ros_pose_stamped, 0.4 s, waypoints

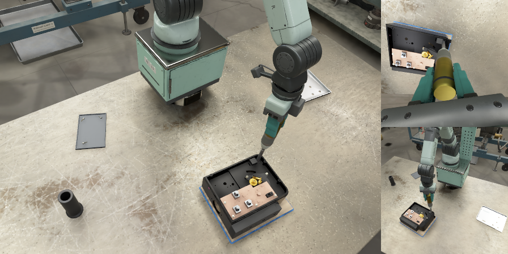R 444 -7 246, 11 5 -99, -27 96 2, 34. Camera 662 -489 829, -46 40 -80, 57 82 8
pose: {position: {x: 0.4441, y: -0.0065, z: 0.2456}, orientation: {x: -0.134, y: 0.989, z: 0.016, w: 0.058}}
gripper: {position: 0.0338}

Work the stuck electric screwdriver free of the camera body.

pose: {position: {x: 0.4509, y: -0.0105, z: 0.2473}, orientation: {x: -0.133, y: 0.989, z: 0.004, w: 0.059}}
gripper: {position: 0.0000}
